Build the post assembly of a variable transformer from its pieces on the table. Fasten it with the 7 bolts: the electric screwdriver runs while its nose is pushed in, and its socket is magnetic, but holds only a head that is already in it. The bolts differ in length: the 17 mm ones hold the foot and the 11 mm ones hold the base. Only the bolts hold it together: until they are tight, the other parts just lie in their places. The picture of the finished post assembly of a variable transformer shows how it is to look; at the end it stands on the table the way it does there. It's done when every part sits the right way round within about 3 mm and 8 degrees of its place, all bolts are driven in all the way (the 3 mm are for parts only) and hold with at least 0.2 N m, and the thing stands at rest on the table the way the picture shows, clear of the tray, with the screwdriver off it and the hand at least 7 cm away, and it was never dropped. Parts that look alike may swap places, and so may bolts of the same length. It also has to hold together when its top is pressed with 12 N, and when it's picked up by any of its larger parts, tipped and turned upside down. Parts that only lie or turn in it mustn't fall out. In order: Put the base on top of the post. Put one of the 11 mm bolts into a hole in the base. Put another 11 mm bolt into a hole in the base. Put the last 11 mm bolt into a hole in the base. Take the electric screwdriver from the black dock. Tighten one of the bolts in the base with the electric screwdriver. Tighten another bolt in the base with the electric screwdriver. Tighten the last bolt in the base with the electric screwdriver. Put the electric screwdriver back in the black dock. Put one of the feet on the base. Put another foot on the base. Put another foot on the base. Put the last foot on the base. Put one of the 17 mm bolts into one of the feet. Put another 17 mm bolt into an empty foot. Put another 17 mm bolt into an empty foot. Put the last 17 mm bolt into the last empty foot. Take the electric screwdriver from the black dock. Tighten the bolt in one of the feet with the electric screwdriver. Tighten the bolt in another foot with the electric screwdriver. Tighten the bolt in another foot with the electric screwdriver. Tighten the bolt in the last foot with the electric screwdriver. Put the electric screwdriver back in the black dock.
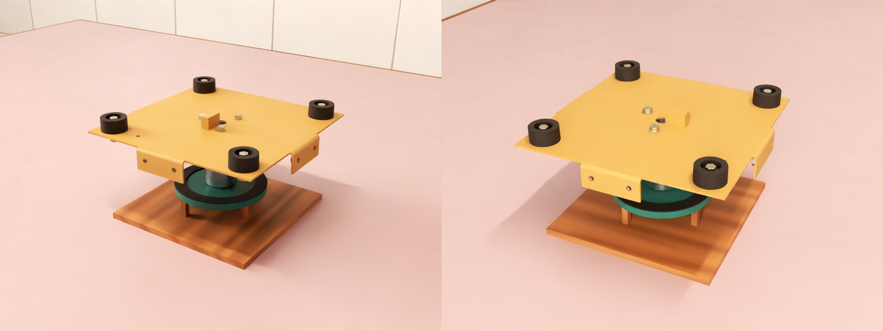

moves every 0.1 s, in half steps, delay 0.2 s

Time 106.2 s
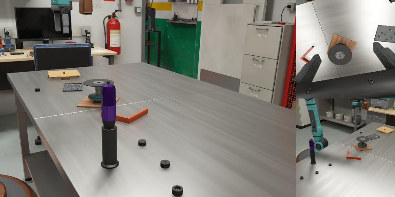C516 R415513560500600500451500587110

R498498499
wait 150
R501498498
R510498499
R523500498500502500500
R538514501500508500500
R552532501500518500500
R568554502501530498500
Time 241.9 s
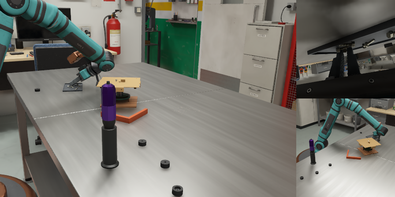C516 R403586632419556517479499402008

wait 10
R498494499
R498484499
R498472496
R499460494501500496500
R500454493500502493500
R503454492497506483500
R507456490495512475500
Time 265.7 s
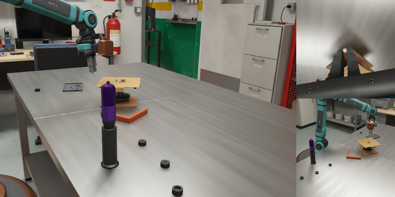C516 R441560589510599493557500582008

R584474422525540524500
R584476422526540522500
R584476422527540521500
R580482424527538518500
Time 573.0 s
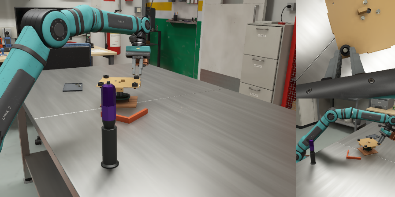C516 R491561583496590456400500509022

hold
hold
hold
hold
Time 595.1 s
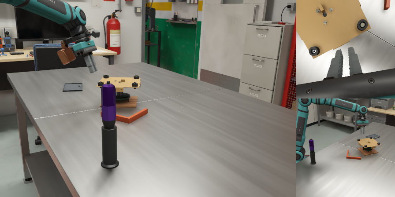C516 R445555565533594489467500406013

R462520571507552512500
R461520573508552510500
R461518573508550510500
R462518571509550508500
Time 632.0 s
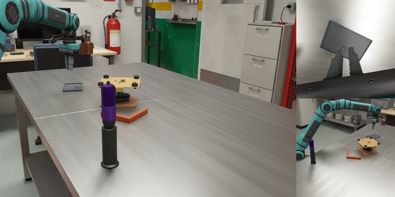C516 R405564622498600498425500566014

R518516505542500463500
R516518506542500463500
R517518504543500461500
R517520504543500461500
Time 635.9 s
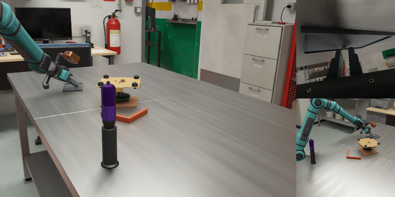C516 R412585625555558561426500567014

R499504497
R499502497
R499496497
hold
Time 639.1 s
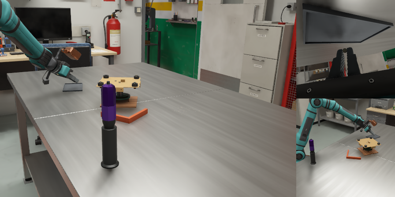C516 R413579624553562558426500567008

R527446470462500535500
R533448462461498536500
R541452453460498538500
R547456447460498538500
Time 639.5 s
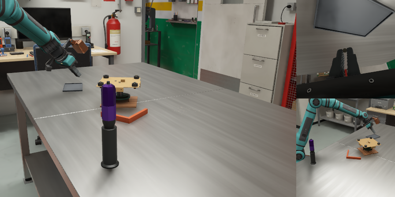C516 R417571621543578546427500568008

R553460442460498538500
R560462439460498538500
R564462437460498538500
R565464435461500536500
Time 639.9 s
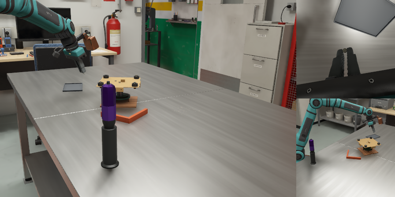C516 R424565614525593528426500567008

R566466434459500535500
R567470432459500535500
R567470432458500537500
R567470432458500537500
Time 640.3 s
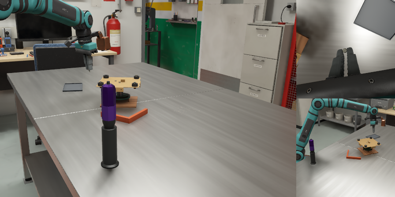C516 R434560605507599509426499567008

R566470434457500536500
R565470435458500534500
R563474439462500532500
R558482443467498528500
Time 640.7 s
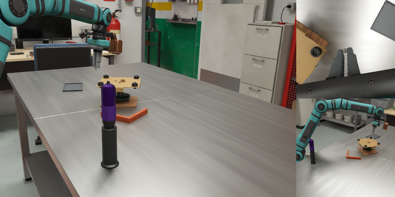C516 R444556595488598488426499567008

R552500444473500523500
R546516449480500515500
R533526462486500510500
R521526476
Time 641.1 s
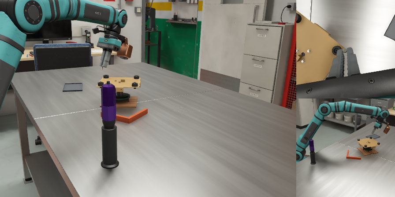C516 R453554587474592472425499567008

R509520487
hold
R501502496
hold
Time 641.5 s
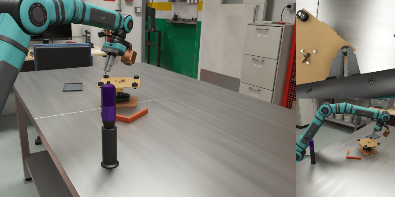C516 R456558583470590467425500566008

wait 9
R499500497
R501506498
R501510498
R501510498
hold
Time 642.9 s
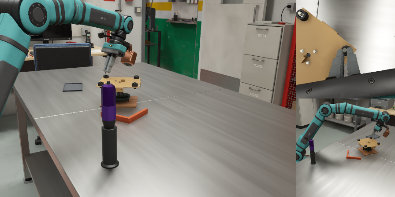C516 R456559583471590467425500566008

hold
hold
hold
hold
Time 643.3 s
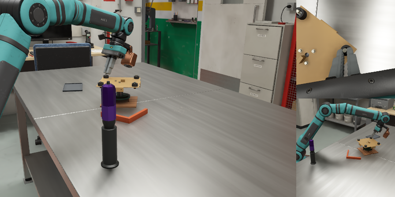C516 R456560583471590467425500566008

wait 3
R498498499
R498500499
R498502499
R498504499
hold
R499502497
R499502497
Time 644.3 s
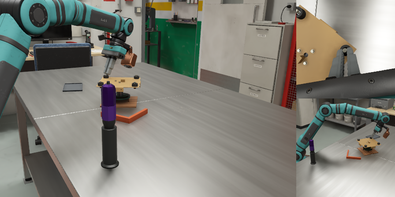C516 R456561583471590467425500566008

R499502497
hold
R499502497
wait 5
R499500497500500500515
R499500497500500500505
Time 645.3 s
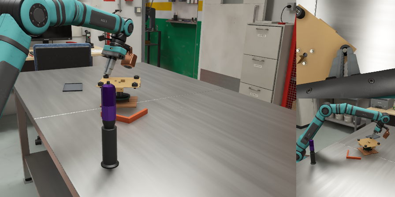C516 R456562584471590467425500566008

R499498497
hold
R498496496
hold
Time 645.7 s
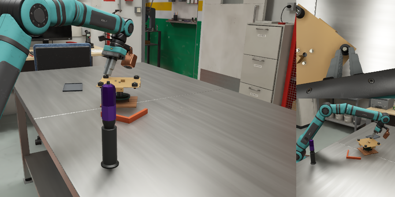C516 R456562584470590467425500567013

hold
hold
R499496497
hold
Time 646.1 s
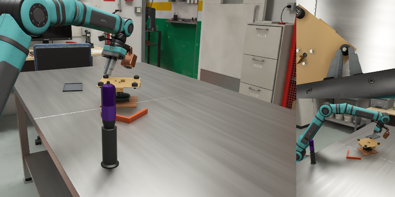C516 R456562583471590467425500566013

hold
hold
hold
hold
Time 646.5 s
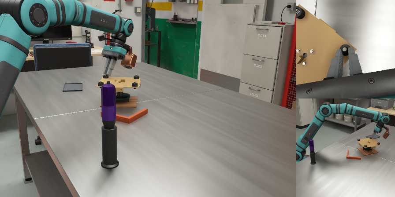C516 R456562583471590467425500566013

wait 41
R499488497
R499474497
R499460497501500498500
R500448493
R500438486502498497500
R503428473505494496540
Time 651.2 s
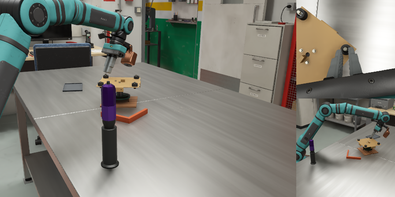C516 R456558583471590467425500566013

R507420450509492494540
R511416423510490492540
R514424394510490492521
R515440373510490492500
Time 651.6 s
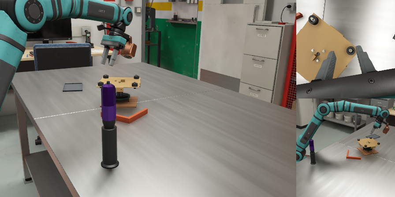C516 R457548579474591469423500564054

R516456361510492492500
R517466357510492492500
R518470355508492491500
R518474355507492493500
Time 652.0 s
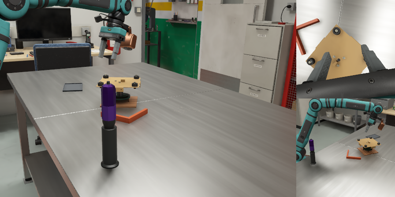C516 R459539561479594473420499561064

R519474354507492493500
R517474353509490494500
R517474353510490492500
R517474353510490492500
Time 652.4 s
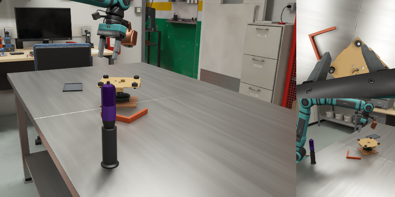C516 R463536540483596476418500557064

R517476353509492494500
R516476351509492494500
R516476351509492494500
R516472351509492494500
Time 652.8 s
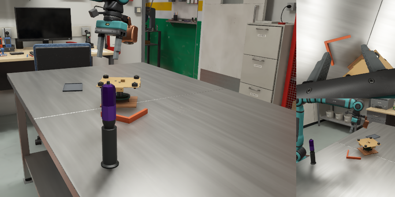C516 R465532518487597481415500553064

R518472351509492494500
R518472351509492494500
R517476350507492493500
R516478351507492493500
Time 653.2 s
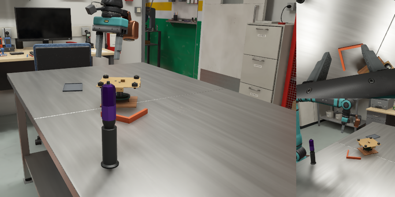C516 R468529495491598485413499550064

R516478354509492494500
R517476357509492494500
R517474357509490494500
R517472357509490494500
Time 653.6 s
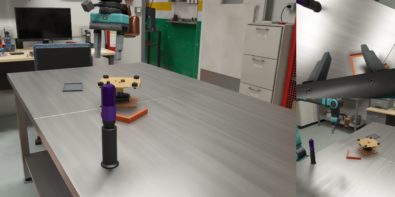C516 R471525473494599490411499546064

R517472357509492494500
R517474357509492494500
R516480366506494494500
R512490378505494496500
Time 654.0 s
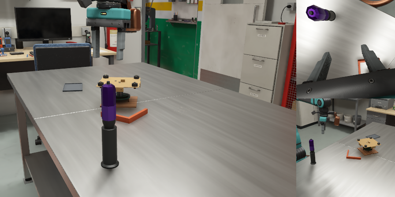C516 R474522452497600495409499542064

R510504399505494496500
R507518418
R506528441
R505534465501498498500
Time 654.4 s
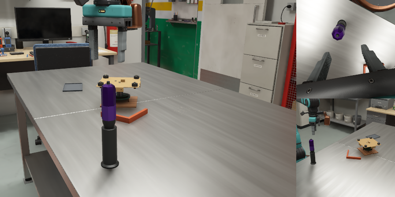C516 R476521434499600499408500539064

R502526482
R500516493
hold
hold
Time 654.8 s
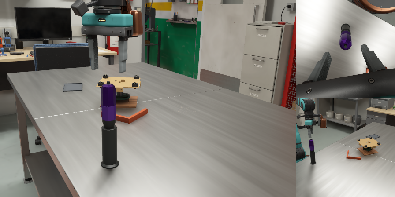C516 R477525428500600500407500538064

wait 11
R498500499
R498510499500498500500
R498522499500496500486
R497540501
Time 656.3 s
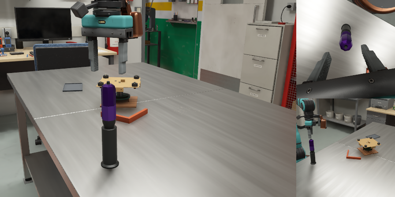C516 R477526428500600500407500538064

R497554501500496500500
R496568499
R496576499
R497574501
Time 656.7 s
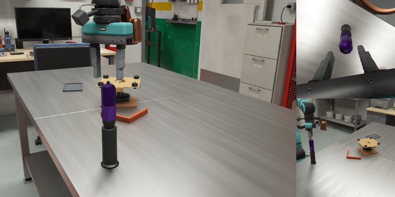C516 R477531428500600500407500536050

R497566501
R497550501
R498536499
hold
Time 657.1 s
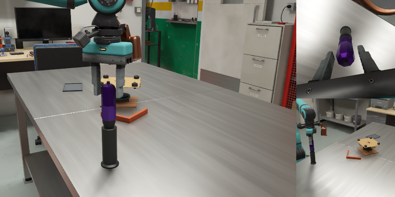C516 R476542428500600500407500535050

hold
hold
hold
hold
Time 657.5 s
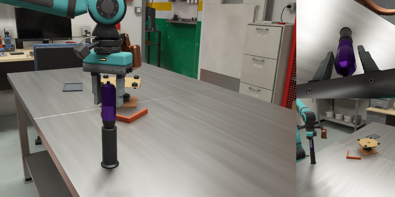C516 R476547428500600500407500535050

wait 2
R499498502500500500460
R499498502500500500460
R500498500500500500460
R498498499500500500490
R498498499500500500490
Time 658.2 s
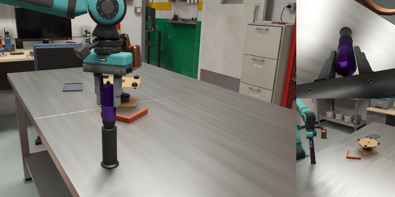C516 R476547428500600500407500535034

R498498499501500498490
hold
hold
hold
hold
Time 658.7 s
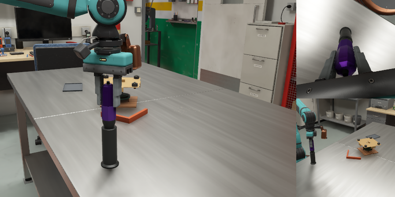C516 R476547428500600500406500535034

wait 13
R500490500
R500480500
R500458500
R500438500
R498418499
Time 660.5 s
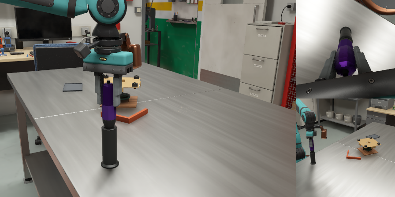C516 R477546428500600500407500535034

R497406498
R497394498
R496386499
R498378503
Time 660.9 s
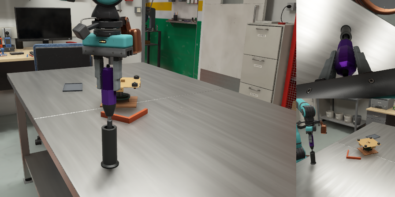C516 R477535428500600500406500535034

R502370508
R504386537
R507416572
R510452608
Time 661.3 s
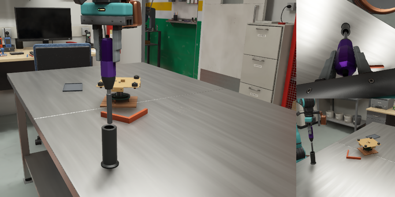C516 R477517428500600500406500535034

R512476629
R514490640500500500500
R516496645
R516500645
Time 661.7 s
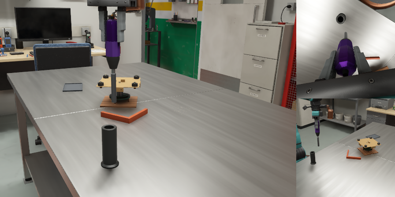C516 R479509444500600500407500535034

R516502645
R517502644
R518502645
R518500645
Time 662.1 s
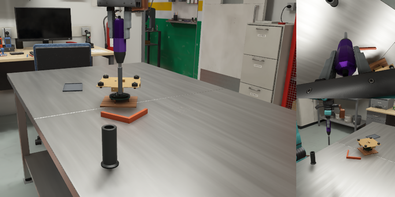C516 R481509465500600499407500536034

R518500645
R517500644
R517502644
R515502643
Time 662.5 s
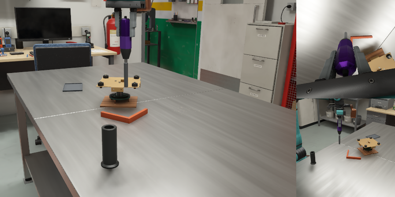C516 R484510487500600499407500536034

R517500644
R517500644
R517502644
R515504643
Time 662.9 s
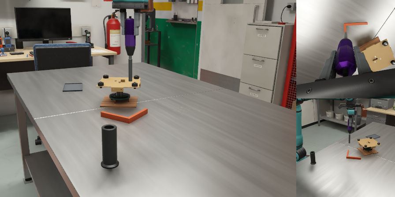C516 R487510509500600499407500536034

R515502643
R513502634
R512504619
R509512598
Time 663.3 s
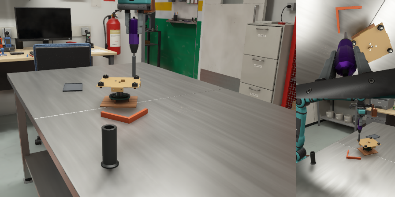C516 R489511531500600500407500535034

R507520575
R505524554
R504526534
R501520520
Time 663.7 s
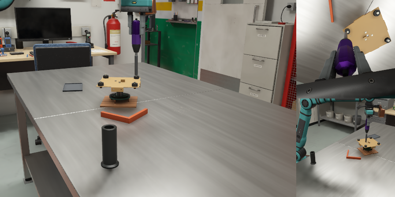C516 R491514546500600500407500536034

hold
R499502502
hold
hold
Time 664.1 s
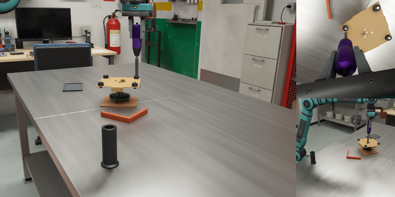C516 R491517550500600500407500536034

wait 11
R497496493
R495498489
R492498487
R491500484
R490502486
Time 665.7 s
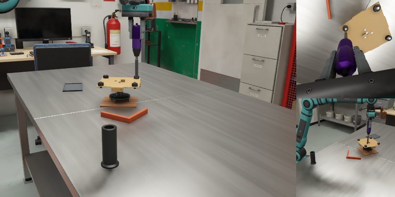C516 R491518549500600500407500536034

R490502486
R492504487
R494508491
R496508492
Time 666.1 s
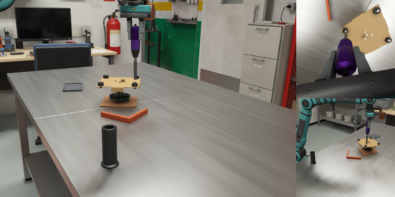C516 R490519548500600500407500536034

hold
hold
hold
R499496497
